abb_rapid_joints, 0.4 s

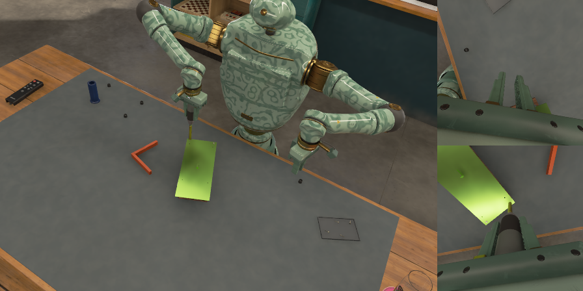R joints 132 36 -123 127 127 -77 101, 385 -150 973, -1 0 -100, 0 -100 0, 33. L joints 115 67 -97 114 137 -116 161, 440 325 1021, 0 0 -100, 97 -26 0, 18. Torso joints 287. Base. Camera 1310 432 1930, -63 -30 -71, -51 85 9
T_ROB_R: MoveAbsJ [132.1,36.1,-123.5,127.0,126.8,-76.9,101.5], vmax, fine, tool0;
T_ROB_R: g_MoveTo 33.0;
T_ROB_L: MoveAbsJ [115.0,66.8,-96.7,114.3,137.5,-115.9,161.2], vmax, fine, tool0;
T_ROB_L: g_MoveTo 18.0;
Set_torso [287.3];
Set_base [0.0,0.0,0.0];

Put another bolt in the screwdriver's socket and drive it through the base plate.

T_ROB_R: MoveAbsJ [131.9,36.1,-123.5,126.9,126.8,-76.9,101.3], vmax, fine, tool0;
T_ROB_R: g_MoveTo 23.4;
